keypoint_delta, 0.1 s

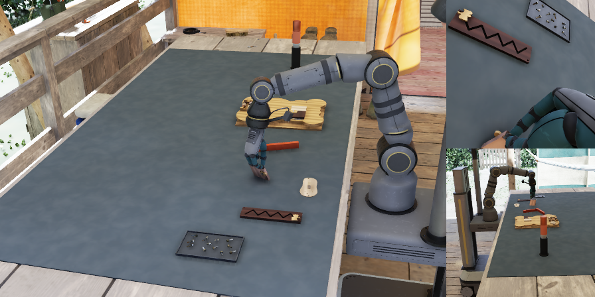R 78 768 1388, 28 91 30, -62 41 -67, 0, tips 13 35 103, 14 47 104, 5 37 57. Base. Camera 831, -2 46 89, 100 4 0

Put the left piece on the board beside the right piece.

R523489527471518466469511464t500500500i500500500m500500500 B500500500
